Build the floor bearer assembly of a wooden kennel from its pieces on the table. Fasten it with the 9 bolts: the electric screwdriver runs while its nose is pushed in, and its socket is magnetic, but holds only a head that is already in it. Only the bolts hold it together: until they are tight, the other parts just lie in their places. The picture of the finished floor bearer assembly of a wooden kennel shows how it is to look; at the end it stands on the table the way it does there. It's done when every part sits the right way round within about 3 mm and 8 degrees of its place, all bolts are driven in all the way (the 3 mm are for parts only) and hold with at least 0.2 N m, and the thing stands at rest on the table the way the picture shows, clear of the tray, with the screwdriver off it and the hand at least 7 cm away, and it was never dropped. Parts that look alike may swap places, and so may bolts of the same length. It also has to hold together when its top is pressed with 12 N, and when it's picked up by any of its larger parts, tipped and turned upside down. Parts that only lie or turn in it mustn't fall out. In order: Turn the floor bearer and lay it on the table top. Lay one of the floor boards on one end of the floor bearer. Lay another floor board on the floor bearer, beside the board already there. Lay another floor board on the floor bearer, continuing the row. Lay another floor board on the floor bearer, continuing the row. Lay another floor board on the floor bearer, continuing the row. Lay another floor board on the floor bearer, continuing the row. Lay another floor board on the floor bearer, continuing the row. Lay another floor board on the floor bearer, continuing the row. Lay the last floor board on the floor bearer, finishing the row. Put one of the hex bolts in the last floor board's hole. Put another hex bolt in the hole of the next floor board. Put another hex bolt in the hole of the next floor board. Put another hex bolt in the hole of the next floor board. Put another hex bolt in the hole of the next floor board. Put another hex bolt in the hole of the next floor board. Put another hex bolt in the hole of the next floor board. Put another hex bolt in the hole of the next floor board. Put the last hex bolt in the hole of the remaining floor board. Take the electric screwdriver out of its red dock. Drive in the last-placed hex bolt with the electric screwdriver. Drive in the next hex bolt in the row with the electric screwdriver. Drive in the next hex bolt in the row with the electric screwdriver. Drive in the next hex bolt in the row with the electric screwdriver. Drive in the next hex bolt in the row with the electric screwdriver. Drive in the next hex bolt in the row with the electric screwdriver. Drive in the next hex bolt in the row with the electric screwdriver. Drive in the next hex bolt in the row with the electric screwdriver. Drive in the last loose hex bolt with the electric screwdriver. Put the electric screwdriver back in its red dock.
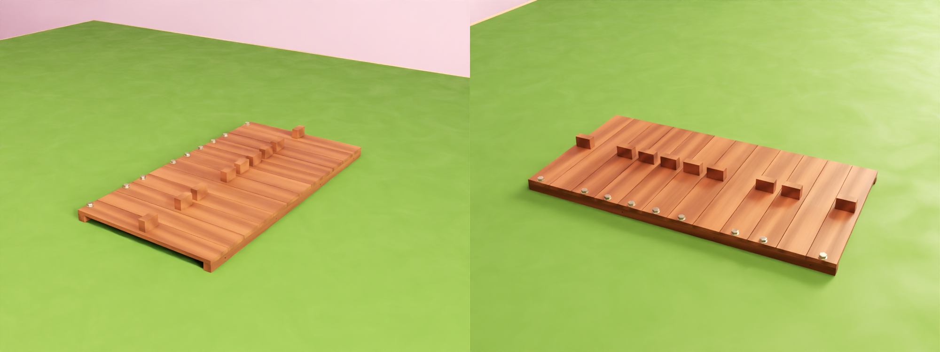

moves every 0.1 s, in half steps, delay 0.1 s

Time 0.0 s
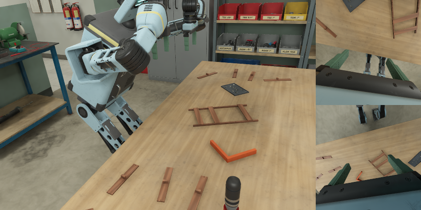C528 R498584537500600499545501589110e473565473 L539595598500600500455500411110e557575665

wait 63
E500505
E500514
E500519
E500516
hold
hold
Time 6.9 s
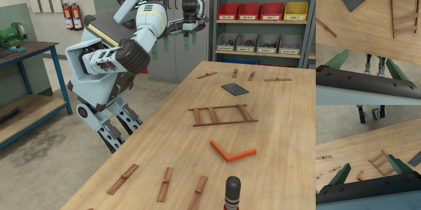C528 R498584537500600499545501589110e473565473 L539595598500600500455500411110e557575665

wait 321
E501499
E514493
E541479
E575462
E602449
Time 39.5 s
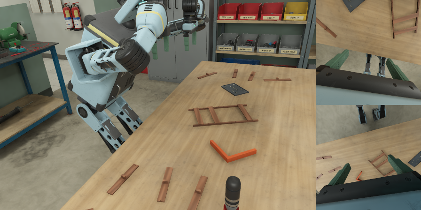C528 R498584537500600499545501589110e473565473 L539595598500600500455500411110e557575665

E612444
E601450
E572464
hold
hold
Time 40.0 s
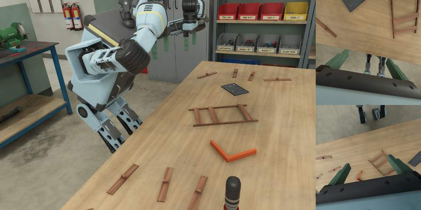C528 R498584537500600499545501589110e473565473 L539595598500600500455500411110e557575665

hold
hold
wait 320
E493500
E473500
E443500
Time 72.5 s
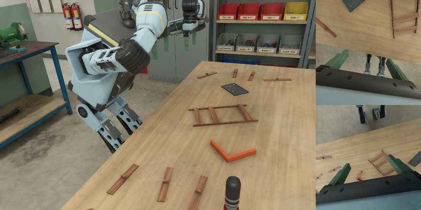C528 R498584537500600499545501589110e473565473 L539595598500600500455500411110e557575665

E410500
E381500
E360500
E350500
E350500
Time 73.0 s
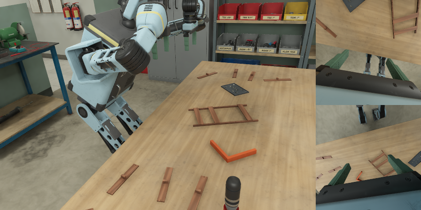C528 R498584537500600499545501589110e473565473 L539595598500600500455500411110e557575665

E362500
E384500
E416500
E451500
hold
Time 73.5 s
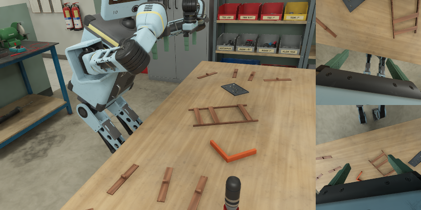C528 R498584537500600499545501589110e473565473 L539595598500600500455500411110e557575665

hold
hold
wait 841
E501501
E516508
E545522
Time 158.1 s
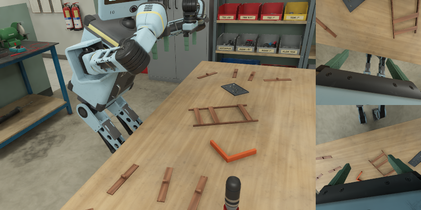C528 R498584537500600499545501589110e473565473 L539595598500600500455500411110e557575665

E578539
E604552
E612556
E599549
E568534
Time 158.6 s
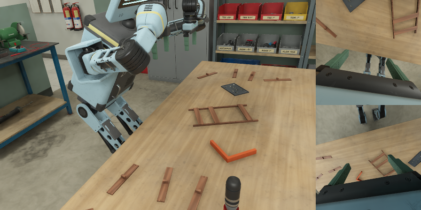C528 R498584537500600499545501589110e473565473 L539595598500600500455500411110e557575665

hold
hold
hold
hold
hold
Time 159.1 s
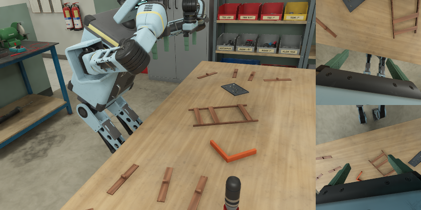C528 R498584537500600499545501589110e473565473 L539595598500600500455500411110e557575665

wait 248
R497508486500506500500e482498487
R494520465500512500500e459494467
R490532440500522500500e428490451
R490542422500530500500e404486443
R488554410500534500500e394494446
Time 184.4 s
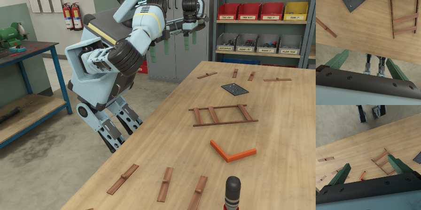C528 R497587530500600499553501585110e464563467 L539595598500600500455500411110e557575665

R488550410499534498500e401504451
R488556410500534500500
R491560411500534500500
R489564411500532500500
R488562414500532500500
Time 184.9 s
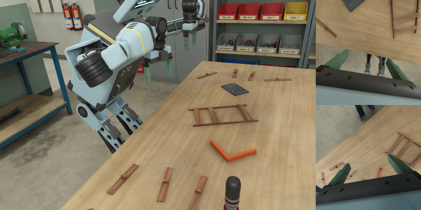C528 R494603506500600500577501564110e440568455 L539595598500600500455500411110e557575665

R487564417500532500500
R488568419500532500500
R491562428498528501500e447524493
R492552439498524501500
R494536456499516498500
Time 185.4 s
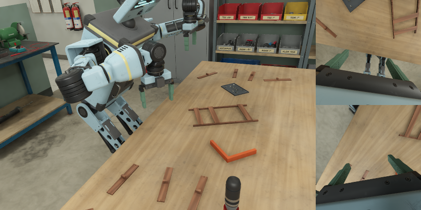C528 R491620484499600500592501539110e423579451 L539595598500600500455500411110e557575665

R496526470499510498500
R499512485500506500500
R500504496
hold
hold
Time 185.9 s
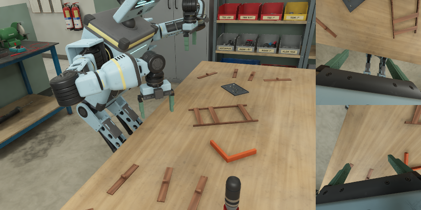C528 R490626477499600500595501531110e418581451 L539595598500600500455500411110e557575665

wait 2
B502498500
B508492500
B517483500
R502504495500500500500 B524477500
B527474500
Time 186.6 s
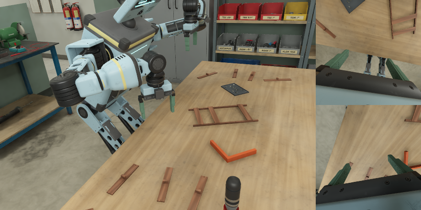C528 R491625475500600500595501531110e420581446 L540595596500600500455500411110e558575660

B524477500
B516484500
B507493500
hold
hold
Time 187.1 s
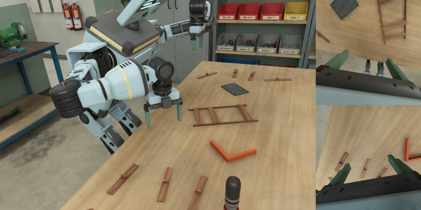C528 R497626458499600500595501531110e424581433 L545595579500600500455500411110e563575647

hold
hold
hold
hold
hold
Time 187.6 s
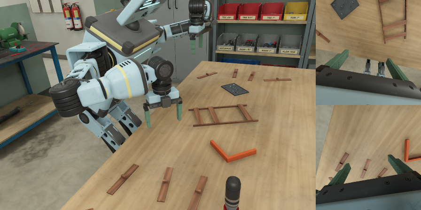C528 R496626459499600500595501531110e424581433 L545595581500600500455500411110e563575647

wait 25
L503506492500504500490
L507518479500514500500e500494491
Re500500500 L511536459500524500473e502486486
L516552443500536500500e503480476
L518564433500542500478e504484464
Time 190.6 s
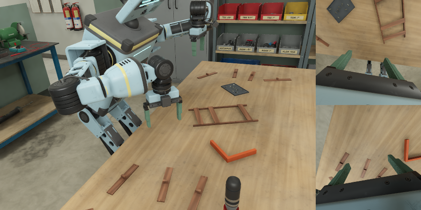C528 R496626459500600499595500531110e424580433 L546599576500600500447500415086e563573645

L521562427497544499500e505488453
L521570427500546500485
L521572427500546500500
L521572427497544499493
L520574429497544499500e502536441
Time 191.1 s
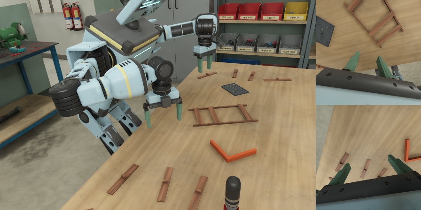C528 R496626459499600500595501531110e424581433 L552617557500600501418500443052e565575631

L519576432499544498500
L518576433499542498500
L518578433498540501500
L518576437498538501500
L514574448499532498500
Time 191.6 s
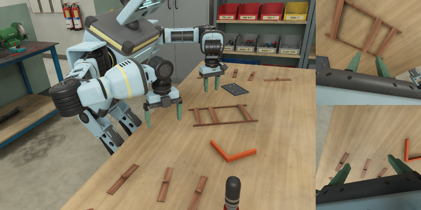C528 R496626459499600500595501531110e424581433 L557637539500600501402500479045e564586615

L509566464499522498500e492528466
L506554481499512498500
L504538494
L502522499
L500510500
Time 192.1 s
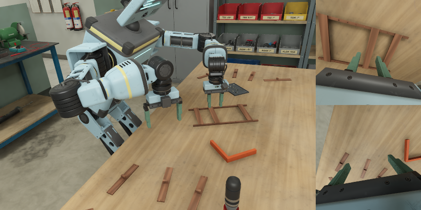C528 R496626459499600500595501531110e424581433 L559653530500600501400500497045e562593607

hold
hold
hold
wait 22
L498510501
L496522502
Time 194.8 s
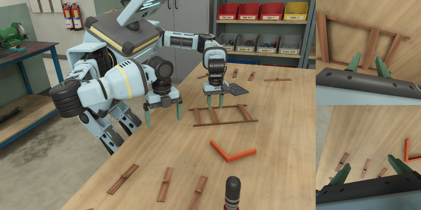C528 R496626459499600500595501531110e424581433 L559654530501600500400501497045e562594607

L495530503
L496532502501502502500
L496530502
L498526501
L500520500
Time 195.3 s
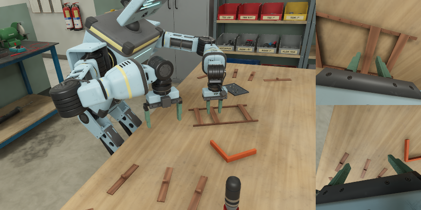C528 R496626459499600500595501531110e424581433 L559662531500600501400500498045e561598607

L500516500
L500512500
hold
hold
L500500500499500498460
